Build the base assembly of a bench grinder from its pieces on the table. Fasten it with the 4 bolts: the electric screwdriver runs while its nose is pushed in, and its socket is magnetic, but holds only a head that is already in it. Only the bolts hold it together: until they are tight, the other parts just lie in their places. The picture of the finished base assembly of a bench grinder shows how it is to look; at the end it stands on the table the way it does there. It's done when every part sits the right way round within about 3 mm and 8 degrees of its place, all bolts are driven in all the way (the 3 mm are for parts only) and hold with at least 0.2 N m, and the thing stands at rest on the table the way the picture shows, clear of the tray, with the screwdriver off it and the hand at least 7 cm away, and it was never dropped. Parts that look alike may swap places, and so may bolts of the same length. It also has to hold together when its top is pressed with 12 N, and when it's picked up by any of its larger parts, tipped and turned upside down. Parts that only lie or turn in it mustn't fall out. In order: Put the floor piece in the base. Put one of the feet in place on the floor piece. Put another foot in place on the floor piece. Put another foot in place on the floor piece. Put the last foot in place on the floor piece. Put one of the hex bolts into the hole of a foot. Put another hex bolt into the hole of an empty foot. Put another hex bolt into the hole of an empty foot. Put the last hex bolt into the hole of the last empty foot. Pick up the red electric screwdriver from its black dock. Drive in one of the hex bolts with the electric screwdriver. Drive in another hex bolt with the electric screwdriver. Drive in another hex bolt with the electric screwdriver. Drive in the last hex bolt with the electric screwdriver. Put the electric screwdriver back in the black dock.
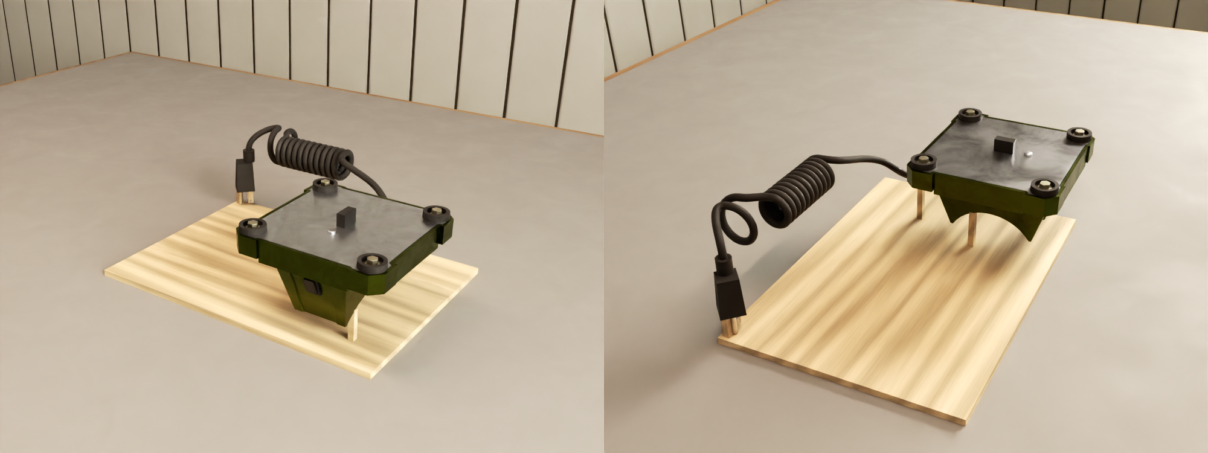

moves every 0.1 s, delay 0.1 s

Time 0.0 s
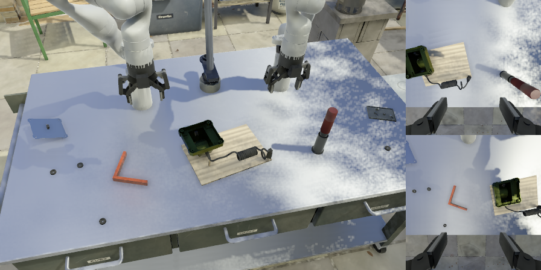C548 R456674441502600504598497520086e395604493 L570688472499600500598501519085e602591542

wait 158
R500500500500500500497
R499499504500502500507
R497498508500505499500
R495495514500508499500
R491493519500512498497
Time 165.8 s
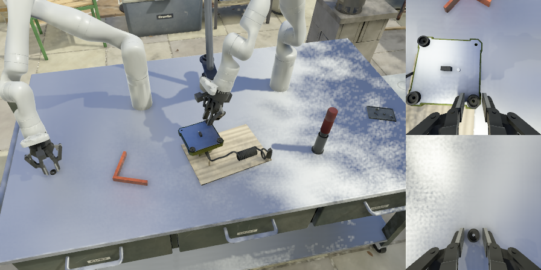C548 R358761445515593465410498456033e349628522 L503738488469594485456500590031e566598531

R500502500
hold
R500500500
R500500500500501500485
hold
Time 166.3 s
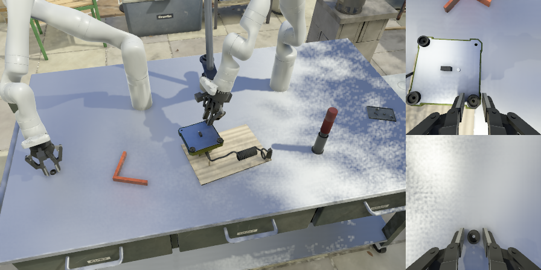C548 R358762445515593465410498456033e348628521 L503738488469594485456500590031e566598531

hold
hold
hold
R500500500500500500492
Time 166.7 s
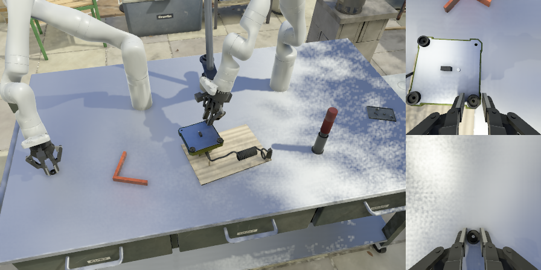C548 R358762445515593465410498457022e349628521 L503738488469594485456500590031e566598531

hold
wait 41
R500499500 L500499500
R500496500 L500496500
R500491501e501497507 L501491499
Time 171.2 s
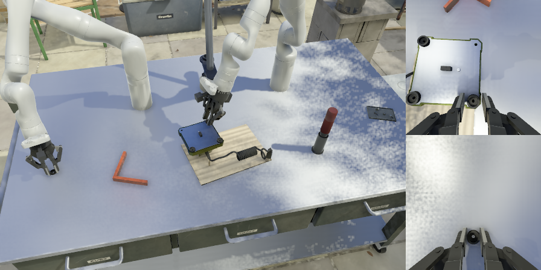C548 R358761445515593465410498457022e349627522 L504737488469594485456500590031e566598532

R501484501500499500500 L504483497
R505479502500497500500 L509477494500500499504
R512474503500494500504 L517473488
R520472506500492500500 L525471484
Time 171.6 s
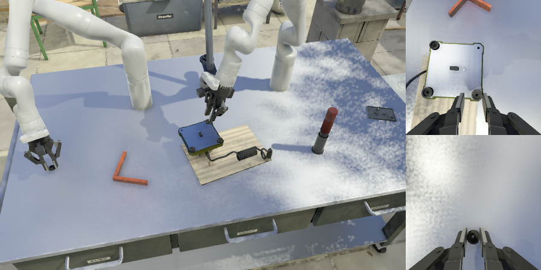C548 R360753446516593466412498453022e351623526 L507728485470594484456501590035e571595537

R529473508500488500500 L533470481501500500500
R537475510500485500500 L537471481501500499504
R543478513500483499500 L542473481
R545479513500482499500 L544476483501500499500
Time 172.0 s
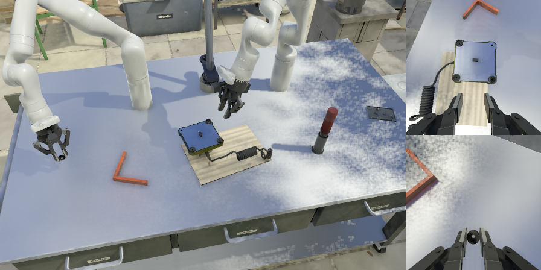C548 R374741450522593469423497436022e357616531 L523716478471594485456501590039e582591542

R548482513501482499500 L547478485
R548483512501482500500 L548480488501500499505
R549485513500482499500 L550481490501500499500
R548486514500482499500e506495500 L551484491
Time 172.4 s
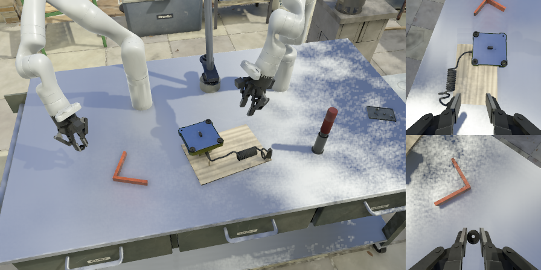C548 R393734455529593476443497418022e362611532 L543707472472595486456501590044e589589547

R548488514500483499500 L552486492501500499500
R549489513500483500500 L552490495501500499504
R551490513500482499500 L552492496501500499500
R550490514501482499500 L553493497501500499500
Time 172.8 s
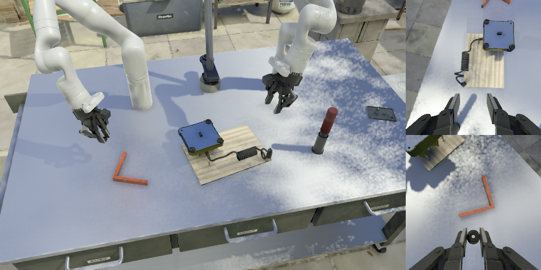C548 R414729460534593484465497406022e367608529 L565702469472595486456501590048e594589550

R549491514501482499500 L554495500501500499500
R550492513500482500500 L555497503501500499504
R549494514500482500500 L553498504501500499500
R549495515500483500500 L553499505
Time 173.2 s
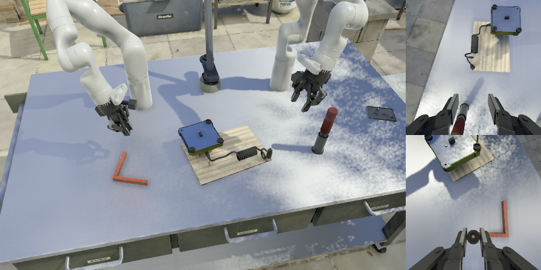C548 R434726465537593494491497400022e372606521 L588700470473595487457501590052e598589550

R549497515500483499500 L552501507501500499500
R549498514500482499500 L553502508501500498504
R549499515500482499500 L553505510e509503492
R549500515500483500500 L555507512
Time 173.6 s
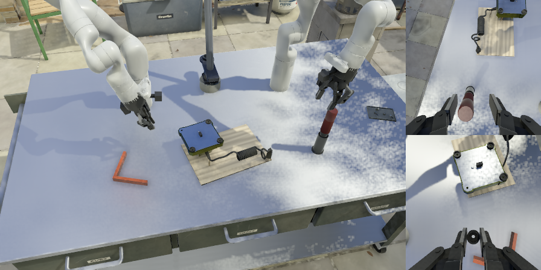C548 R455725471537593504517497402022e379606507 L610701473475596487457501590056e602590548

R548504514500484500500 L553509513
R544508512500485499500 L551509513501500499504
R536512509500487499500 L550512515
R526515506500490499500 L549512516
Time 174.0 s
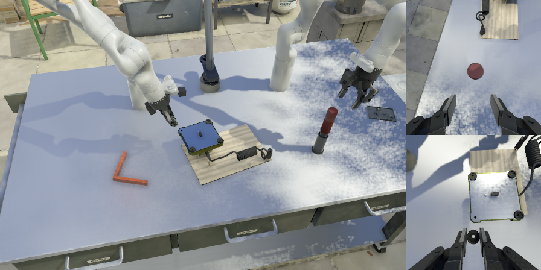C548 R473728475535593513539498408022e391607490 L632705479476596488457500590060e610592544

R516516504500494500500 L549514518500499499500
R508516502 L547515520500500498500
R503512501 L546517522
R500508499 L545518522501500499500
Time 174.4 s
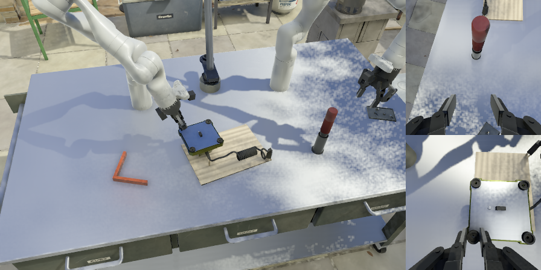C548 R477735476534593515544498410022e396610482 L653711487477597488457501590060e619595541

L544520523501499499500
R500501500 L542522523
L542524525e526512494
L540526526500500499500
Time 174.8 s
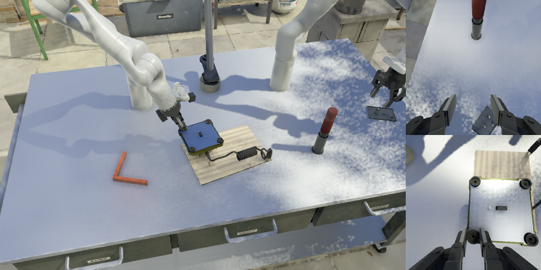C548 R478736476535593514543498410022e396610482 L671720497478597489456501590060e631600538

L537528528501500498500
L535529529
L533530530
L532531531
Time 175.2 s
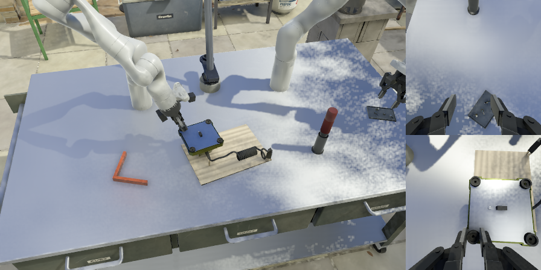C548 R477736476535593514543498410022e396610482 L686732509479597489457500590060e644606538

L530532530500500499500
L529532530501500498500
L524529528
L518524524
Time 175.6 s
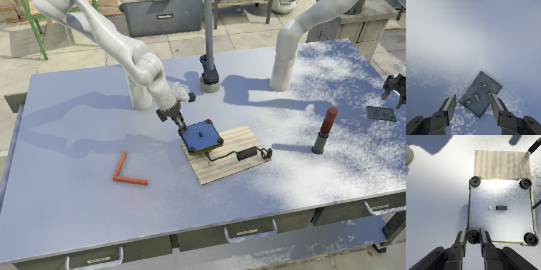C548 R477736476535593514543498410022e396610482 L698746521480598490457500590060e656614541

L512517518
L508510511
L503505505500500499500
hold
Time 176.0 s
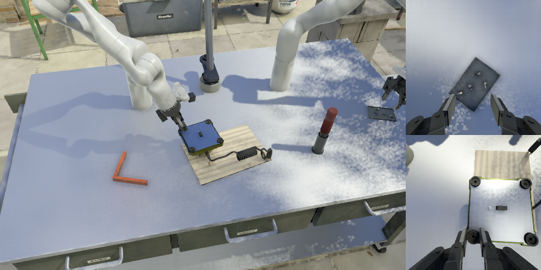C548 R477736476535593514543498410022e396610482 L702751527481598490457501590060e661617543

hold
L500499500
hold
hold
hold
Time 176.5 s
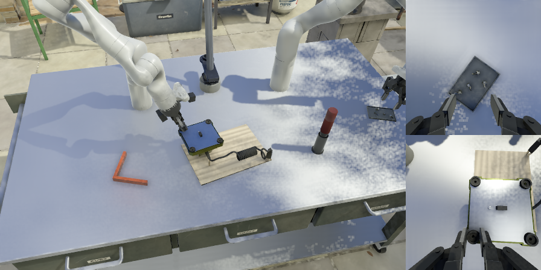C548 R477736476535593514543498410022e396610482 L702751527481598490457501590060e660617543

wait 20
R499501500
R499503500
R499504500
R499504500
R499503500
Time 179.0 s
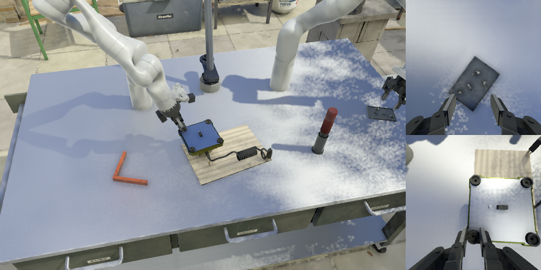C548 R477737476535593514543498410022e396611481 L702751527481598490457501590060e660617543

R500502500
R501501500
hold
hold
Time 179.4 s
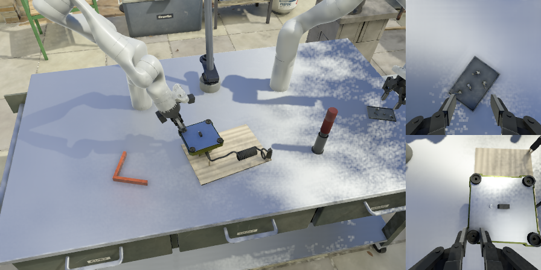C548 R477737476534593514543498410022e397611481 L702751527481598490457501590060e660617543

hold
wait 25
R500500501
R501499501
hold
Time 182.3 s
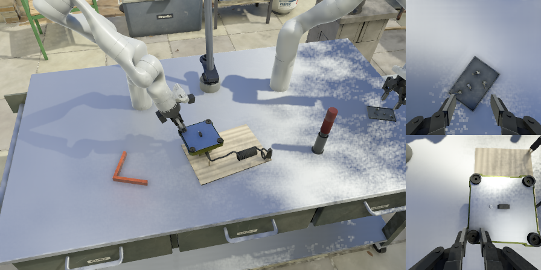C548 R477737476534593514543498410022e396611481 L702751527481598490457501590060e660617543

hold
hold
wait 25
R499501500
hold
